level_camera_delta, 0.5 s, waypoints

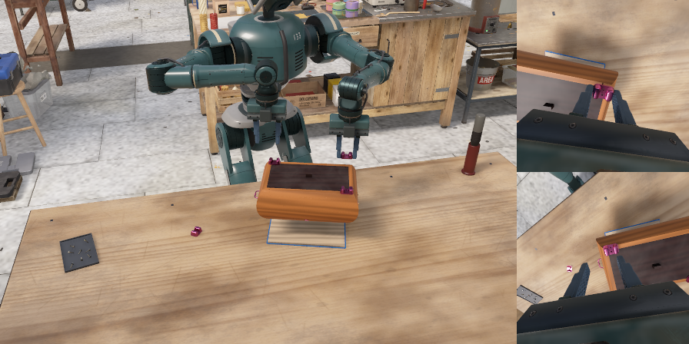R 9 722 1353, 0 100 0, 99 0 -13, 50. L 244 762 1324, 0 100 1, 99 0 -14, 35. Base. Camera 994, -1 53 85, 100 3 0

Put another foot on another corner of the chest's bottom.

R500500500 L498507497500498500465 B500500500
